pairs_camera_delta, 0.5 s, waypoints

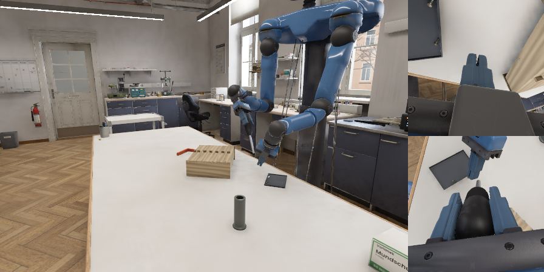R 233 -69 1267, 27 84 -47, -73 -14 -67, 36. L 281 132 1194, -17 72 67, -88 -42 23, 2. Base. Camera 501, -2 -97 -23

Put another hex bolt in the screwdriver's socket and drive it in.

R: position x=+0 y=-1 z=+0 rotation rx=-0.1 ry=+0.0 rz=+0.0 grip=-9 | L: position x=-19 y=-17 z=+0 rotation rx=+17.7 ry=-22.3 rz=-21.4 grip=-2
